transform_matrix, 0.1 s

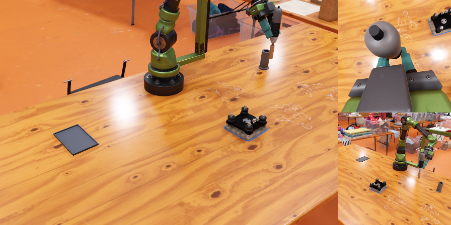R 255 344 245, 65 0 -76, 0 -100 0, 33. Camera 1199 -852 815, -68 50 -54, 59 81 1
matrix: 0.760 -0.001 0.650 0.255 -0.003 -1.000 0.003 0.344 0.650 -0.004 -0.760 0.245; gripper: 0.033

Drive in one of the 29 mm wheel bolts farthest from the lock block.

matrix: 0.750 -0.157 0.643 0.283 -0.122 -0.988 -0.099 0.302 0.650 -0.004 -0.760 0.245; gripper: 0.000
